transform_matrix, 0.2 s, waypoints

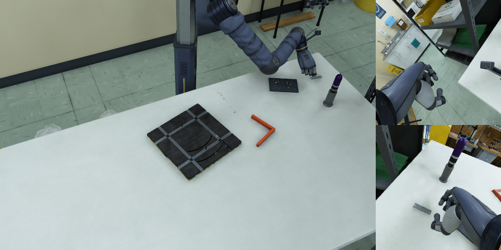R 553 -69 44, 28 11 -95, 35 -94 0, 13, tips 17 27 106, 17 67 108, 6 44 75, -10 40 66, -21 39 59. L 540 160 274, 1 0 -100, -100 -10 -1, 12, tips 17 -27 106, 17 -66 108, 7 -43 75, -10 -40 66, -22 -39 60. Base. Camera 100 -1607 1369, -8 64 -77, 99 13 0
right matrix: 0.892 0.352 0.282 0.553 0.334 -0.936 0.110 -0.069 0.303 -0.004 -0.953 0.044; gripper: 0.013; thumb: 0.017 0.027 0.106; index: 0.017 0.067 0.108; middle: 0.006 0.044 0.075; ring: -0.010 0.040 0.066; little: -0.021 0.039 0.059
left matrix: 0.099 -0.995 0.010 0.540 -0.995 -0.099 0.000 0.160 0.001 -0.010 -1.000 0.274; gripper: 0.012; thumb: 0.017 -0.027 0.106; index: 0.017 -0.066 0.108; middle: 0.007 -0.043 0.075; ring: -0.010 -0.040 0.066; little: -0.022 -0.039 0.060
base: 0.000 0.000 0.000

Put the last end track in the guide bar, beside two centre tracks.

right matrix: 0.891 0.349 0.290 0.553 0.331 -0.937 0.109 -0.067 0.310 -0.001 -0.951 0.030; gripper: 0.012; index: 0.017 0.066 0.108; ring: -0.010 0.041 0.066; little: -0.021 0.038 0.057
left matrix: 0.094 -0.996 0.008 0.541 -0.996 -0.094 0.005 0.159 -0.004 -0.009 -1.000 0.275; gripper: 0.013; index: 0.017 -0.067 0.107; little: -0.021 -0.039 0.060
